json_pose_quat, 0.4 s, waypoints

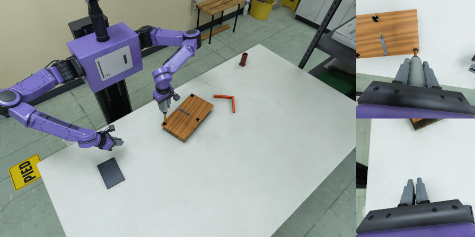R 433 -197 88, -1 62 -79, 100 2 0, 10. L 469 74 205, 1 0 -100, -2 -100 0, 32. Base. Camera 1097 -345 1088, -47 38 -79, 63 78 0
{"right": {"position": [0.433, -0.197, 0.088], "rotation": [0.231, -0.662, -0.676, -0.229], "gripper": 0.010}, "left": {"position": [0.469, 0.074, 0.205], "rotation": [0.000, 1.000, -0.011, 0.005], "gripper": 0.032}, "base": [0.000, 0.000, 0.000]}

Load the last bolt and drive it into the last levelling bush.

{"right": {"position": [0.440, -0.218, 0.086], "rotation": [0.178, -0.434, -0.878, -0.092]}, "left": {"position": [0.469, 0.074, 0.199], "rotation": [-0.001, 1.000, -0.011, 0.006], "gripper": 0.000}}
